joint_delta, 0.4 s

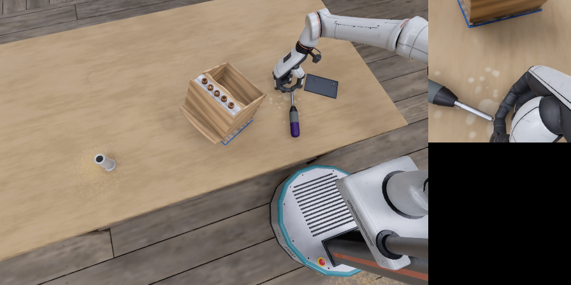R joints -13 44 77 -6 75 -75, 613 171 9, -41 -34 -85, 34 80 -49, 0, tips 24 58 155, 27 73 157, 9 62 96, -14 59 86, -31 57 78. Torso joints 415. Base. Camera 198 706 838, 32 -14 -94, -32 -95 3

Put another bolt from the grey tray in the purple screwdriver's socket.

R473424610498339586500t501504498i500497498m500500500r500500500l500500500
